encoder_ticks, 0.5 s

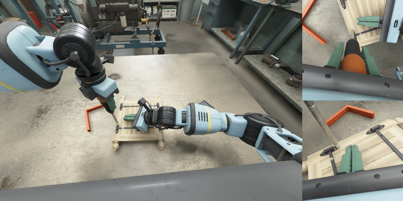R joints 82 28 -83 108 -141 27 18, 466 89 805, 31 84 -45, 94 -34 0, 2. L joints 121 35 -82 114 -85 98 43, 444 129 952, 0 1 -100, -58 -81 0, 37. Torso joints 375. Base. Head -5 52. Camera 200 -6 1269, 61 -5 -79, -9 -100 0
2977,2364,1104,3276,446,2360,2253,2,3424,2452,1115,3345,1081,3160,2540,37,375,0,0,2048,1991,2639

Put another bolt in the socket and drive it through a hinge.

2974,2361,1100,3268,445,2361,2252,0,3452,2394,1125,3266,1103,3181,2524,0,376,0,0,2048,1991,2639
